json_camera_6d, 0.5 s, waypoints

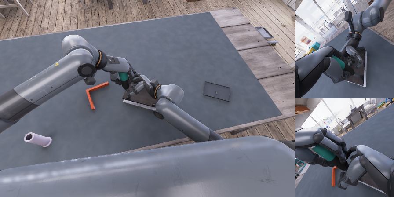R -97 -55 622, -94 24 26, -2 -78 62, 28, tips 18 16 108, 27 78 109, 6 44 74, -13 40 66. L -100 -74 585, 2 45 89, -93 34 -15, 25, tips 16 -27 123, 25 -67 125, 6 -69 124, -14 -61 121. Base. Camera 690, 0 -46 -89
{"right": {"position": [-0.097, -0.055, 0.622], "rotation": [-0.352, -0.578, -0.736, -0.024, -0.781, 0.624], "gripper": 0.028, "thumb": [0.018, 0.016, 0.108], "index": [0.027, 0.078, 0.109], "middle": [0.006, 0.044, 0.074], "ring": [-0.013, 0.040, 0.066]}, "left": {"position": [-0.100, -0.074, 0.585], "rotation": [0.373, 0.823, -0.429, -0.928, 0.342, -0.150], "gripper": 0.025, "thumb": [0.016, -0.027, 0.123], "index": [0.025, -0.067, 0.125], "middle": [0.006, -0.069, 0.124], "ring": [-0.014, -0.061, 0.121]}, "base": [0.000, 0.000, 0.000]}

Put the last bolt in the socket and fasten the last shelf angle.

{"right": {"position": [-0.062, -0.051, 0.665], "rotation": [-0.679, -0.452, -0.578, 0.070, -0.824, 0.562], "gripper": 0.007, "thumb": [0.017, 0.030, 0.108], "index": [0.025, 0.062, 0.109], "middle": [0.006, 0.044, 0.075], "ring": [-0.013, 0.041, 0.067]}, "left": {"position": [-0.101, -0.070, 0.592], "rotation": [0.373, 0.820, -0.434, -0.928, 0.340, -0.155], "gripper": 0.010, "thumb": [0.023, -0.064, 0.107], "index": [0.023, -0.043, 0.116], "middle": [0.005, -0.053, 0.119], "ring": [-0.014, -0.061, 0.121]}, "base": [0.000, 0.000, 0.000]}
